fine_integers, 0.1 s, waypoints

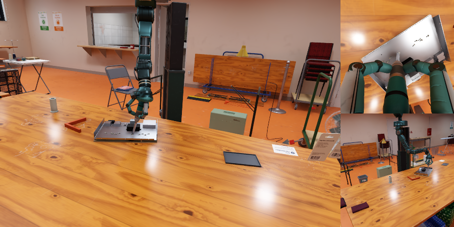R 153 479 114, 24 -2 -97, 35 -93 11, 24, tips 0 -21 136, 19 11 136, -16 9 136. Base. Camera 199 1485 494, -19 -92 -34, -98 19 5
15308,47885,11422,30013,5606,3541,2382,0,-2079,13605,1861,1074,13606,-1590,918,13603,0,0,0

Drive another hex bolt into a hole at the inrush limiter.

15680,47879,11412,30017,5612,3376,958,0,-479,12405,64,-324,12100,-88,-383,12201,26,0,-8
